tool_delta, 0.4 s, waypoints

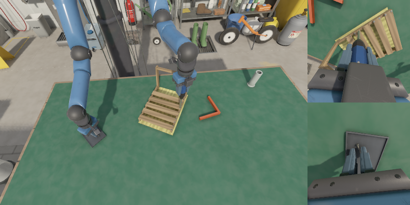R -381 775 350, 0 100 1, -44 1 -90, 13. L 104 579 476, 0 100 1, -91 0 -42, 34. Base. Camera 802, -5 81 58, 100 6 0

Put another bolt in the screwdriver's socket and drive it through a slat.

R500500513500500500497 L500500499500500500489 B500500500
